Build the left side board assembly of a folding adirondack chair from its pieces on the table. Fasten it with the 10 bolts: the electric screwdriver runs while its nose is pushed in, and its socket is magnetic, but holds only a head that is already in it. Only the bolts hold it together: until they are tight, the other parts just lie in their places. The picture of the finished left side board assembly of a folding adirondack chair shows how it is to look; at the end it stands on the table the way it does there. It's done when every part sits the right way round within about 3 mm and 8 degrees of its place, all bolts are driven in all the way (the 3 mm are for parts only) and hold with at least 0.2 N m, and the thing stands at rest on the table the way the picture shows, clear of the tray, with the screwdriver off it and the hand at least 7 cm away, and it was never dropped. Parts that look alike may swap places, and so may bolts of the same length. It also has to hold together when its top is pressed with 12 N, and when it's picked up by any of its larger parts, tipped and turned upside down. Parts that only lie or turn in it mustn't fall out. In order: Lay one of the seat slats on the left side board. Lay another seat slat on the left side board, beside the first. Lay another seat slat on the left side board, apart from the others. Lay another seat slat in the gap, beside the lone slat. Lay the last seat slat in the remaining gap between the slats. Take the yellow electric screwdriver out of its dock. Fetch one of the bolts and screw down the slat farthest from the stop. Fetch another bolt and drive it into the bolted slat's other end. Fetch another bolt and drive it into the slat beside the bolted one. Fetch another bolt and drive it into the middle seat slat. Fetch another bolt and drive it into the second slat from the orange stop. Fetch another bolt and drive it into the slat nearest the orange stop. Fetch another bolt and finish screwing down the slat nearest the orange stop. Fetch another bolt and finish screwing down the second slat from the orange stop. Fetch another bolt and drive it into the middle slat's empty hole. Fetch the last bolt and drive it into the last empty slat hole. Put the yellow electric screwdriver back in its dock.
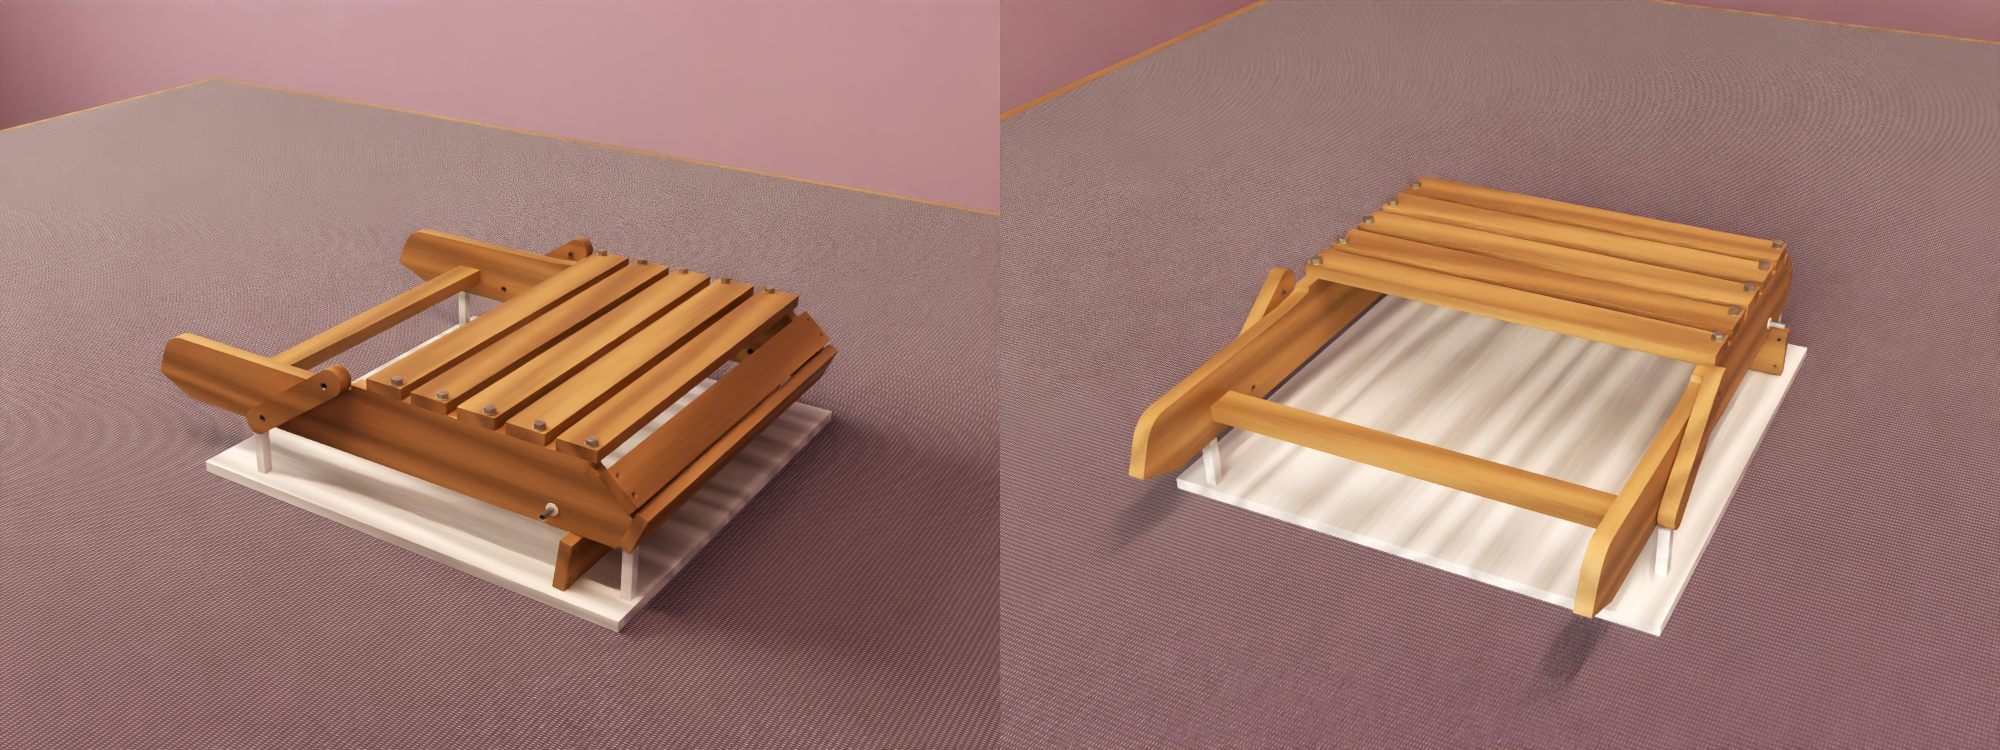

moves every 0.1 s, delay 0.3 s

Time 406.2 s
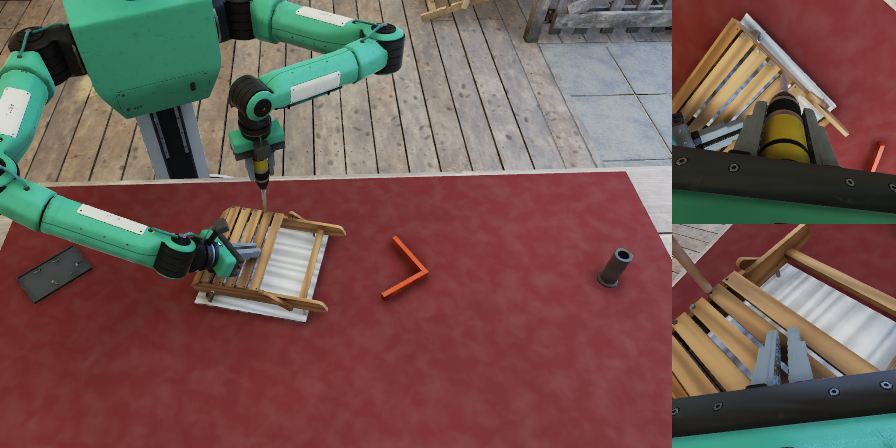C550 R458761446565557549560500420008e338695439 L462731477499600500592501538034e532687538

L500503500
hold
L500503500
hold
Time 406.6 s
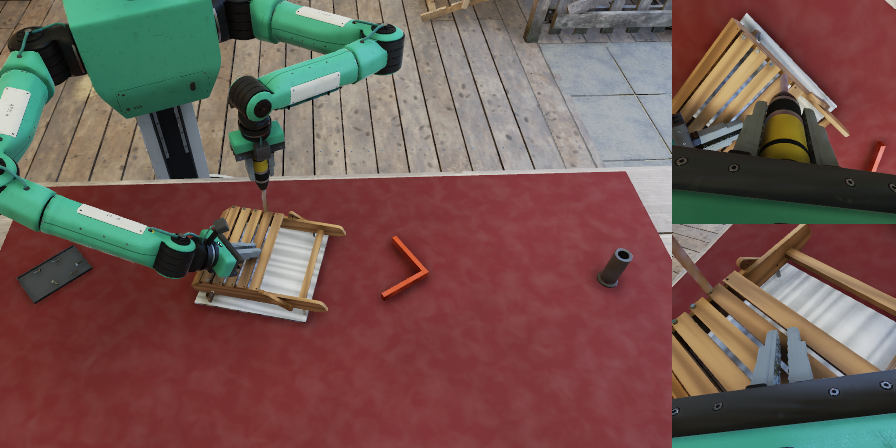C550 R458761447565557549560500420008e338695439 L462731477499600500592501538034e532687538

L500503501
hold
L500503502
hold
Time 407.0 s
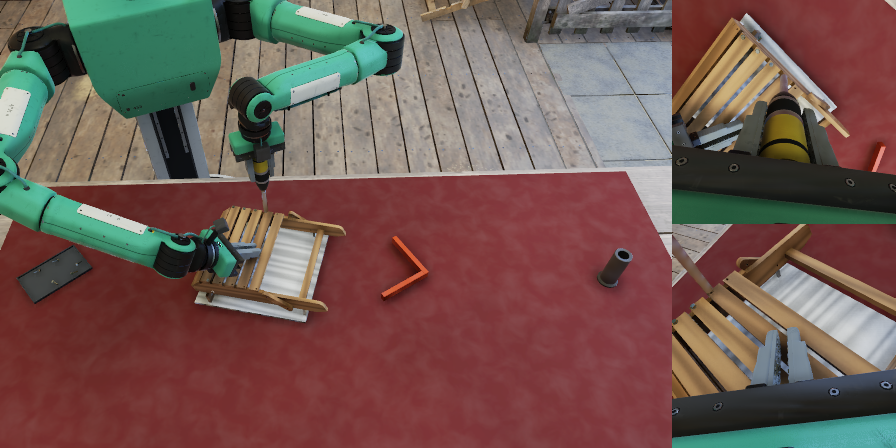C550 R458761447565557549560500420008e338695439 L462731477499600500592501538034e532687538

L500504501
L499503501
L499503501
L499503500
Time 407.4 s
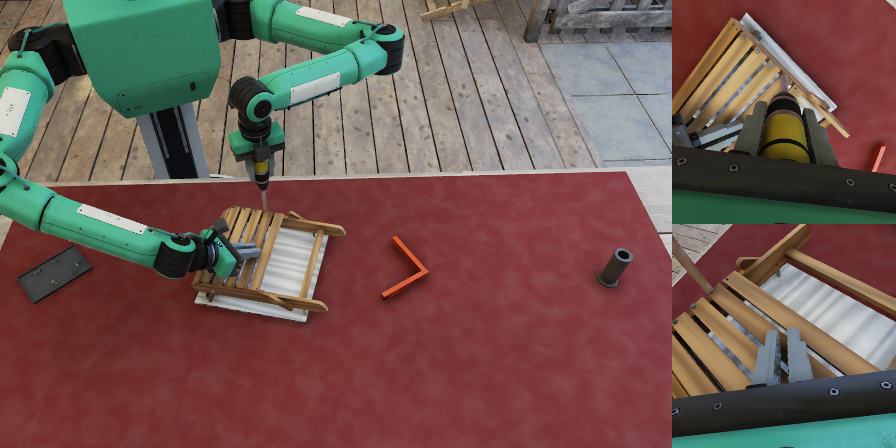C550 R458761447565557549560500420008e338695439 L462732477499600499592501538034e532688538

hold
L500503500
hold
hold
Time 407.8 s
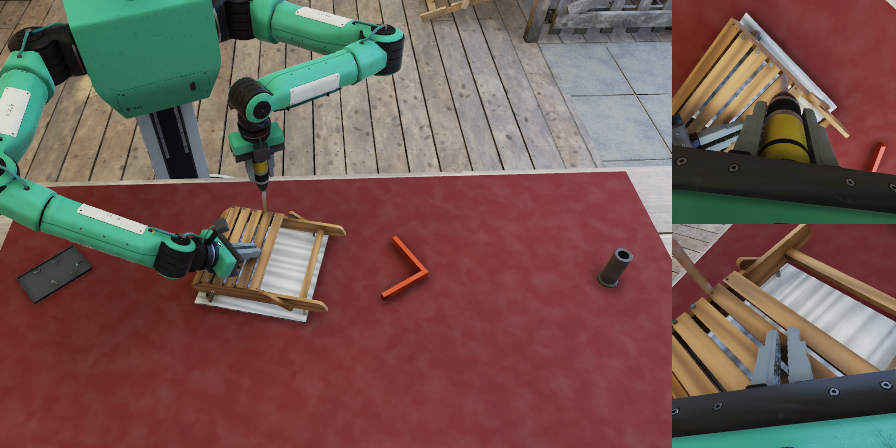C550 R458761447565557549560500420008e338695439 L462732477500600500592500538034e532688538

L500503501
hold
L500503500
Le495547492
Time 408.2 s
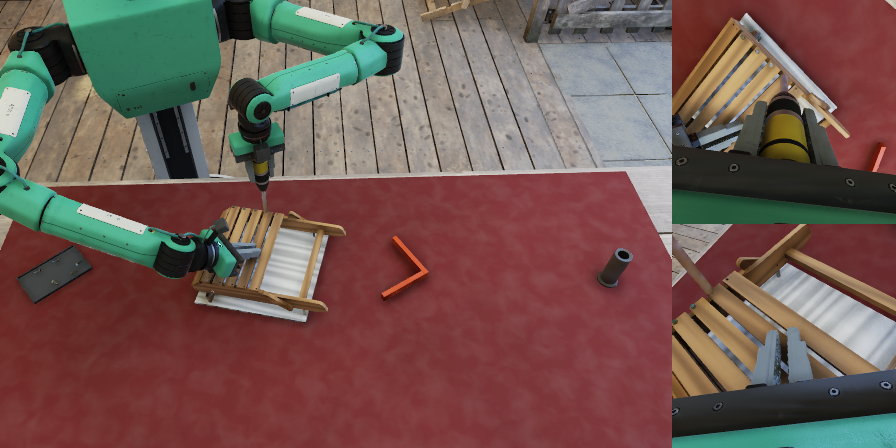C550 R458761447565557549560500420008e338695439 L462732477500600500592500538034e532688538

Re502501500
hold
L500503501
L500504501
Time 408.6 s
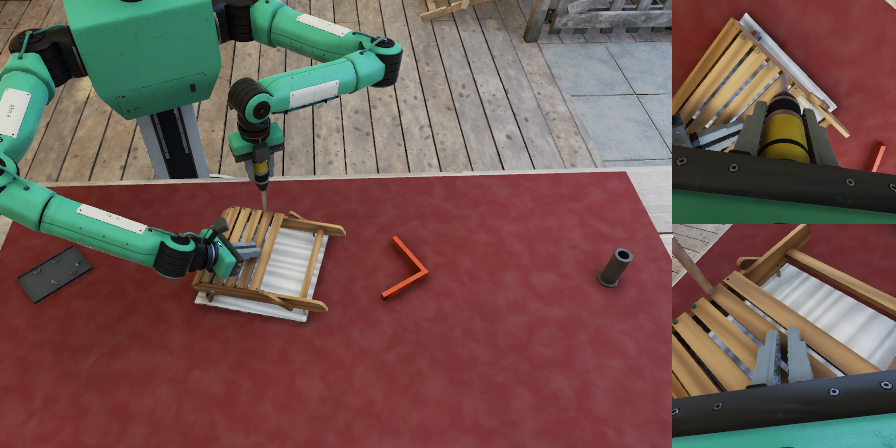C550 R458761447566557549560500420008e338696439 L462732477500600500592500538034e531695536

hold
hold
L500504501
hold
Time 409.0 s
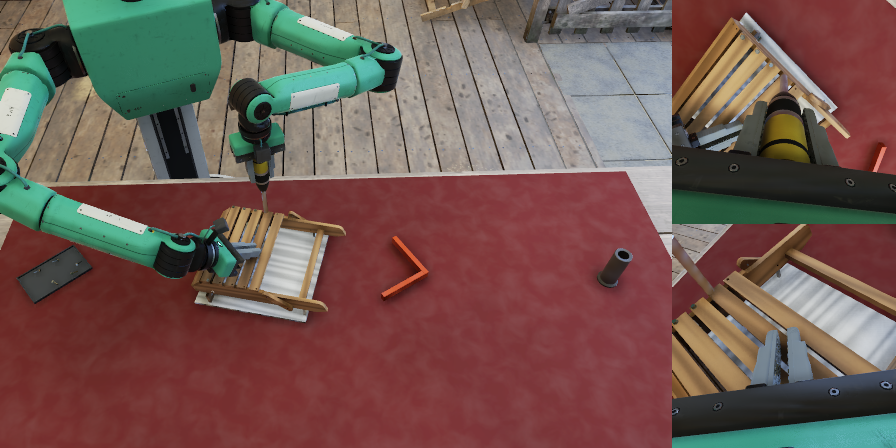C550 R458761447565557549560500420008e338695439 L462732477499600500592501538034e531699536

hold
hold
hold
hold
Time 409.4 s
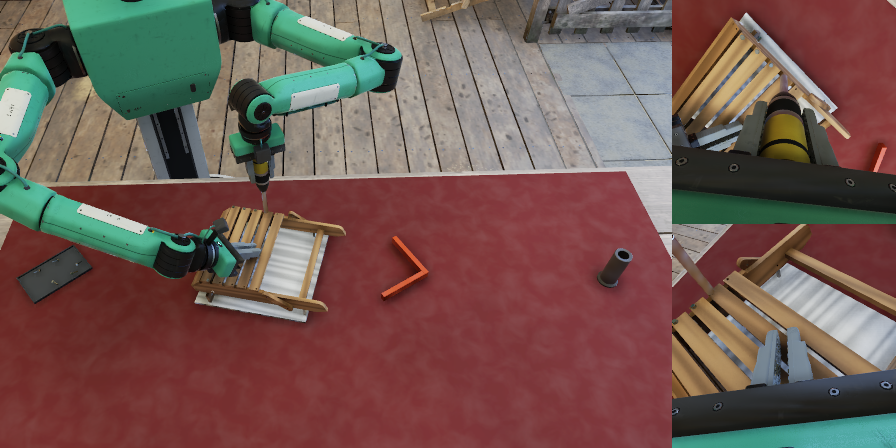C550 R458761447565557549560500420008e338695439 L462733477499600500592501538034e531699536

L500504500
hold
hold
hold
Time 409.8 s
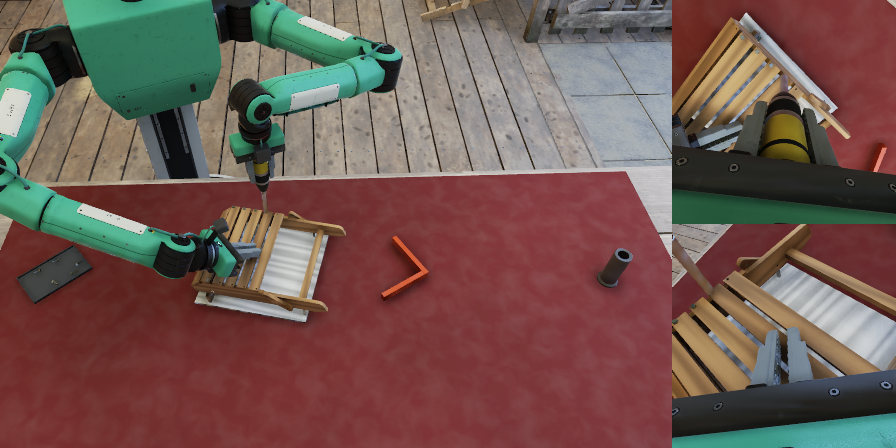C550 R458761447565557550560500420008e338695439 L462733477499600500592501538034e531699536

hold
hold
hold
hold
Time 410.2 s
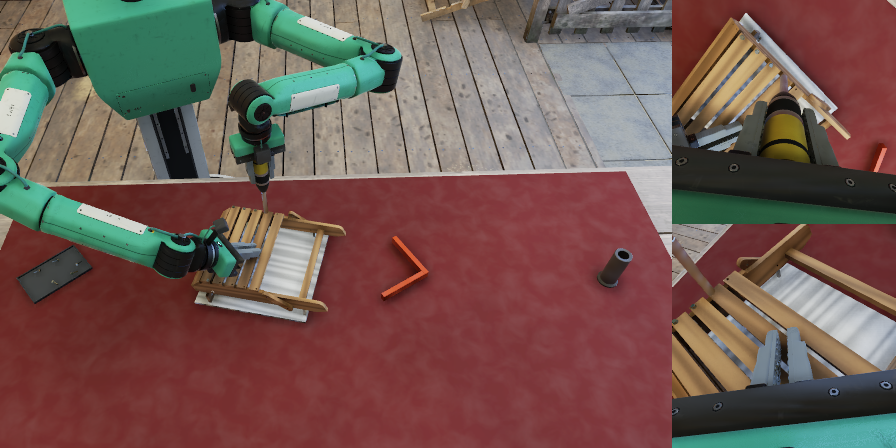C550 R458761447565557549560500420008e338695439 L462733477499600500592500539034e531699536

L500504501
hold
hold
hold
hold
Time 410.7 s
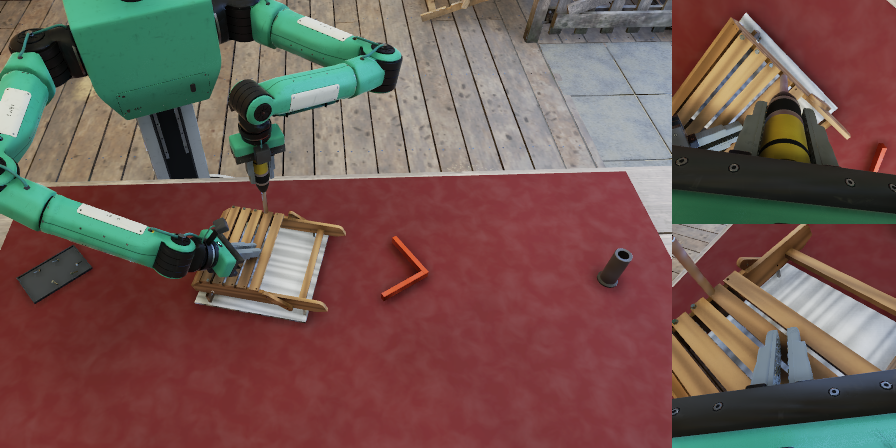C550 R458761447565557549560500420008e338695439 L462733477499600500592500538034e531699536

hold
Le496520497
hold
hold
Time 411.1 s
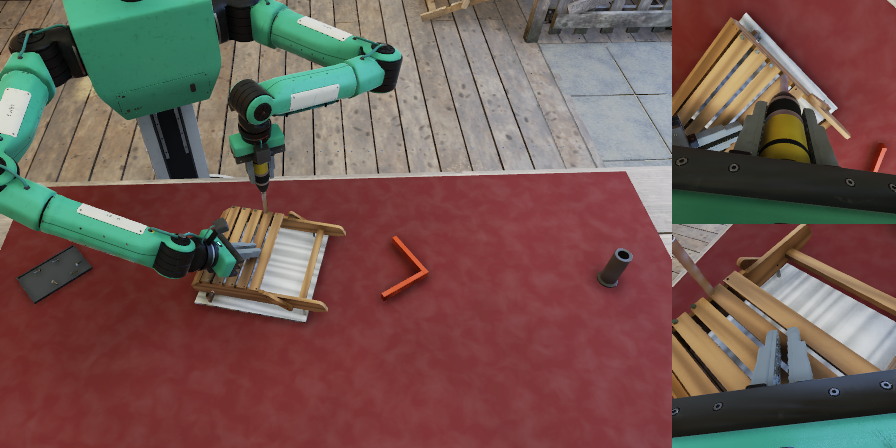C550 R458761447565557549560500420008e338695439 L462733477500600500592500538034e531699536

hold
hold
hold
hold
